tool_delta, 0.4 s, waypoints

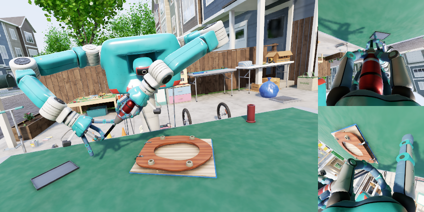R -253 268 619, 69 71 15, -22 0 98, 0, tips 0 -5 111, 85 0 118, 0 6 111, -84 0 118. L -159 175 616, -76 65 7, 26 40 -88, 24, tips 0 19 121, 18 0 122, 0 -18 122, -19 0 122. Base. Camera 382, -3 25 97, 99 12 0

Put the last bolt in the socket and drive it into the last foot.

R498500500500500500505t500496500i500500499m500505500r500500500 L499499501500500500486t500474483i464499472m498536470r536499471 B500500500
